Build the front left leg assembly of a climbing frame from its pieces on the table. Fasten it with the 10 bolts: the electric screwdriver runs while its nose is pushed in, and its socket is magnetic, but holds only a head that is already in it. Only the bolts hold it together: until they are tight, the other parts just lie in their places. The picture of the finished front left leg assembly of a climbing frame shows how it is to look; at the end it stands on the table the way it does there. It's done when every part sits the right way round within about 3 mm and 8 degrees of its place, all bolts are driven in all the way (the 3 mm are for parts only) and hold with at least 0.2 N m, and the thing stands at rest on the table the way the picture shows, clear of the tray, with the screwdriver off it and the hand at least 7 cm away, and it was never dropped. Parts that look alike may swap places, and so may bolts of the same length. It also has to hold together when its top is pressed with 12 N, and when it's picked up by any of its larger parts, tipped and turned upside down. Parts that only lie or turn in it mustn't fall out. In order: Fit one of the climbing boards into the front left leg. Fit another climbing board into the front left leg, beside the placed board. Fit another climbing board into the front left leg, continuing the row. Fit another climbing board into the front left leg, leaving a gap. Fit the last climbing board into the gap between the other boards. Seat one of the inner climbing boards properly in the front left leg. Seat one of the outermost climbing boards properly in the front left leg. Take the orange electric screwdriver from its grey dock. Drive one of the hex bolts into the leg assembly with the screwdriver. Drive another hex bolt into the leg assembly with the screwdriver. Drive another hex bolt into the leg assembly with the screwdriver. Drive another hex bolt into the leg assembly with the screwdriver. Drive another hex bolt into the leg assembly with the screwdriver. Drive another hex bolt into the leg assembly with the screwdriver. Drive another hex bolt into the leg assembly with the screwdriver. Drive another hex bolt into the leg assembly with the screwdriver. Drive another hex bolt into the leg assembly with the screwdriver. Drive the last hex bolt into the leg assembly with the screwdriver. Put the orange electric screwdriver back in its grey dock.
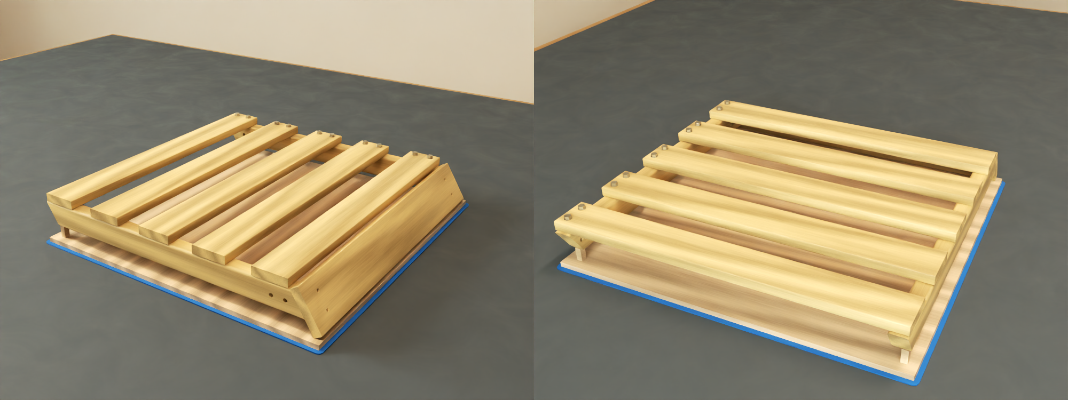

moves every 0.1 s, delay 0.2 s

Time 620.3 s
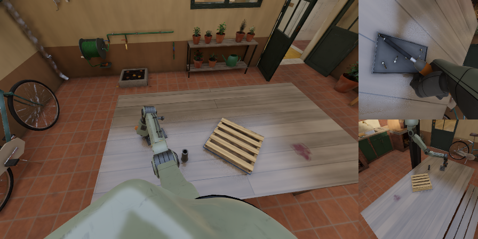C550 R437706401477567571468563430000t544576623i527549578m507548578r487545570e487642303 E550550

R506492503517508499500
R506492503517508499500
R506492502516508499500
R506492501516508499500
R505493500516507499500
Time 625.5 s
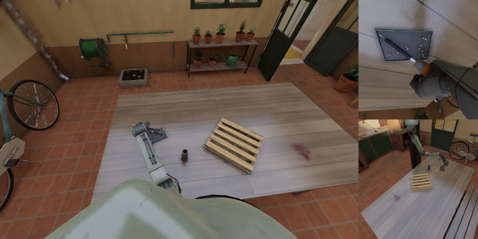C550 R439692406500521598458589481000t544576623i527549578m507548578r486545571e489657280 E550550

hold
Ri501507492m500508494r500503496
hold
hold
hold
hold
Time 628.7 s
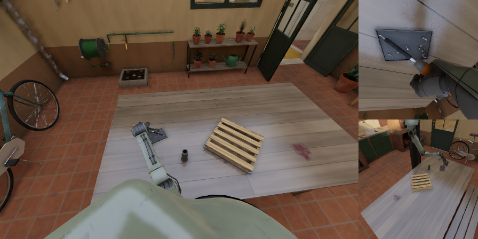C550 R439692406500521598458589481000t544576623i527549578m507548578r487545571e489657280 E550550

Rr499503496
hold
hold
Rm500508495
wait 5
Rr500504497
Rm501508495
R503498500500501500500
R508496501500502501500
R517491502502504503500
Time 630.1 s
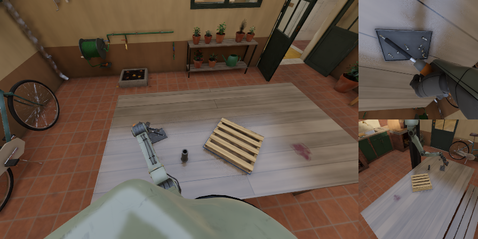C550 R440691406501520598458589482000t544576623i527549578m508548578r487545571e490657280 E550550

R527487503504507504500
R535484505505509505500m500508494
R541482507506510507500
R544482508507511507500m499508494
R546483508508512507500
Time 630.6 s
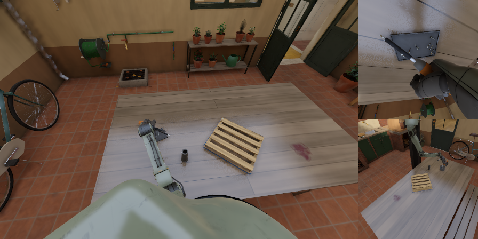C550 R453685408511514598450586493000t544576623i527549578m508548578r487545571e494659277 E550550

R546482507508512507500
R547482506507511507500
R547482505507511507500
R548482503507512506500
R548483503507512506500
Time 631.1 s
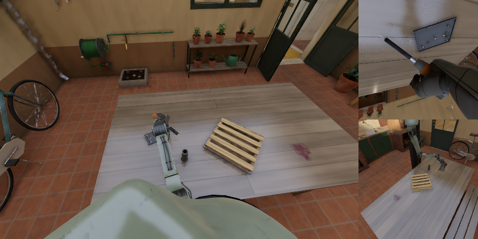C550 R482674413532502595438576519000t544576623i527549578m507548578r487545571e503662272 E550550

R547483503508512507500
R547485503508512508500
R548486503507512507500
R549487503507512507500
R548487502508512507500
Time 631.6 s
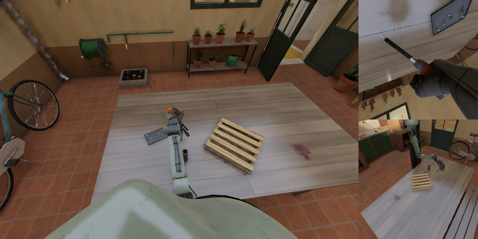C550 R507666415551495586436564542000t544576623i527549578m507548577r487545571e507663270 E550550

R547488501508512507500m500509495
R547489499507512508500
R548489499507512508500
R550489499508512507500
R550490499508513507500r500503496
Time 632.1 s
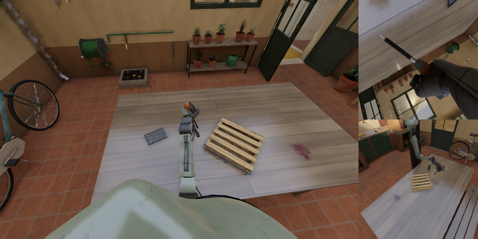C550 R535659415569492572440547564000t544576623i527549578m507548578r487545571e512663270 E550550

R550491500508513508500
R549491499508513508500
R547493498508513509500
R547494497508513509500
R548495496508513508500
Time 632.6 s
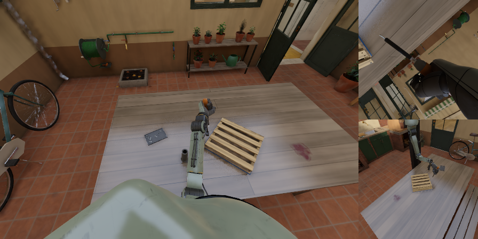C550 R566654414587494549453525585000t544576623i527549578m507548578r487545570e517661276 E550550

R545498495508512508500m500508494
R541499496507511508500
R533502497506510506500
R522505499504507504500
R511508500r499503497
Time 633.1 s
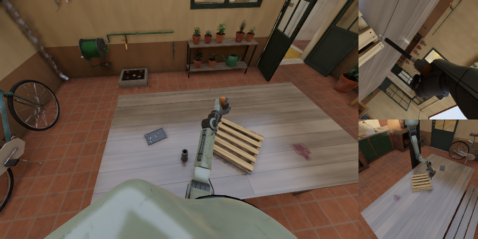C550 R590653411596500529471507595000t544576623i527549578m507548577r487545570e523658282 E550550

R503507500500501501500
R500505500
R500503500500500501500
R500502500
hold
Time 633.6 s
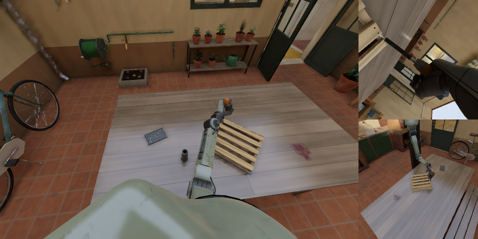C550 R594656411596501526474505596000t544576623i527549578m507548577r486545570e524658283 E550550

R500500499500500501500m500509495
Rr500504498
R500499500
hold
R499499500501500501500
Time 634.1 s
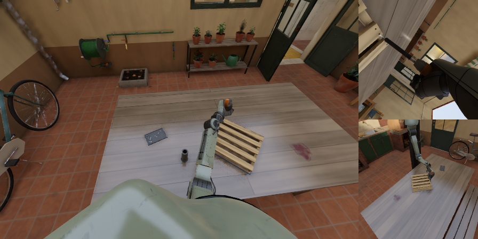C550 R594657411596502526474505596000t544576623i527549578m507548578r486545571e524658283 E550550

Rr500503497
R500499500500500501500
hold
hold
hold
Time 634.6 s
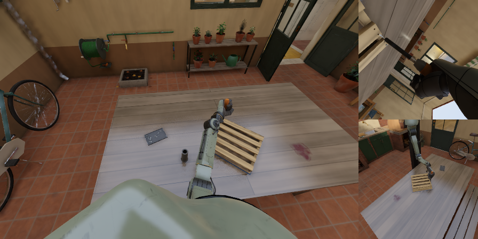C550 R594657411596502526474504596000t544576623i527549578m507548578r487545571e524658283 E550550

hold
Rm500508494r500503496
hold
hold
hold
hold
